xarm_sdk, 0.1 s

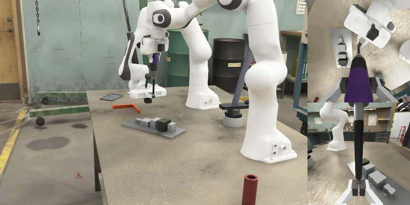R 389 -168 885, -18 98 0, 98 18 0, 3. L 385 -155 1081, 0 0 -100, -75 -66 0, 37. Camera 793 1524 1346, -23 -93 -27, -97 23 1
right.set_servo_cartesian([388.5, -167.7, 885.2, 10.2, -89.8, -89.9])
right.set_gripper_position(29)
left.set_servo_cartesian([384.9, -155.2, 1081.4, 179.9, -0.2, -49.0])
left.set_gripper_position(392)

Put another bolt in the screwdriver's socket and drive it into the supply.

right.set_servo_cartesian([388.5, -167.7, 885.3, 10.2, -89.8, -89.9])
right.set_gripper_position(63)
left.set_servo_cartesian([384.9, -155.3, 1076.4, 179.9, -0.2, -49.0])
left.set_gripper_position(0)
